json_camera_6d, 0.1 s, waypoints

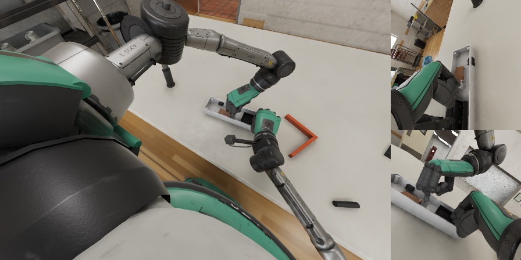R 239 -43 519, 20 -9 98, 28 -95 -15, 0, tips 21 44 80, 18 42 122, 6 43 74, -10 40 66, -22 38 60. L 165 -79 550, 11 59 80, 99 -9 -7, 0, tips 21 -44 80, 17 -49 125, 6 -44 74, -10 -40 66, -22 -39 59. Base. Head 35 54. Camera 493, -9 -48 -87
{"right": {"position": [0.239, -0.043, 0.519], "rotation": [-0.940, -0.302, 0.160, 0.280, -0.949, -0.147], "gripper": 0.000, "thumb": [0.021, 0.044, 0.080], "index": [0.018, 0.042, 0.122], "middle": [0.006, 0.043, 0.074], "ring": [-0.010, 0.040, 0.066], "little": [-0.022, 0.038, 0.060]}, "left": {"position": [0.165, -0.079, 0.550], "rotation": [-0.025, -0.802, 0.597, 0.994, -0.085, -0.073], "gripper": 0.000, "thumb": [0.021, -0.044, 0.080], "index": [0.017, -0.049, 0.125], "middle": [0.006, -0.044, 0.074], "ring": [-0.010, -0.040, 0.066], "little": [-0.022, -0.039, 0.059]}, "base": [0.000, 0.000, 0.000], "head": [0.617, 0.943]}

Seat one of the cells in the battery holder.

{"right": {"position": [0.237, -0.040, 0.522], "rotation": [-0.937, -0.309, 0.161, 0.287, -0.947, -0.148], "gripper": 0.000, "thumb": [0.021, 0.045, 0.081], "index": [0.019, 0.038, 0.120], "middle": [0.006, 0.043, 0.075], "ring": [-0.010, 0.040, 0.066], "little": [-0.022, 0.038, 0.060]}, "left": {"position": [0.163, -0.075, 0.555], "rotation": [-0.025, -0.802, 0.597, 0.994, -0.084, -0.072], "gripper": 0.000, "thumb": [0.021, -0.044, 0.080], "index": [0.015, -0.063, 0.127], "middle": [0.006, -0.043, 0.074], "ring": [-0.010, -0.040, 0.065], "little": [-0.021, -0.038, 0.059]}, "base": [0.000, 0.000, 0.000], "head": [0.603, 0.943]}
